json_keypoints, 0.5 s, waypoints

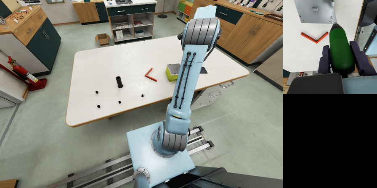R 515 -319 1043, -1 18 -98, -100 -9 0, 36. Base. Camera 9 163 1407, 55 -17 -81, -30 -95 0
{"arm": {"points": [516.7, -340.4, 1161.0, 543.4, -316.5, 1043.1, 487.1, -321.7, 1042.8]}, "base": [0.0, 0.0, 0.000]}

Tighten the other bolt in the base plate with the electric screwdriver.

{"arm": {"points": [510.7, -376.6, 1147.8, 532.5, -353.2, 1029.8, 486.0, -357.5, 1029.6]}}
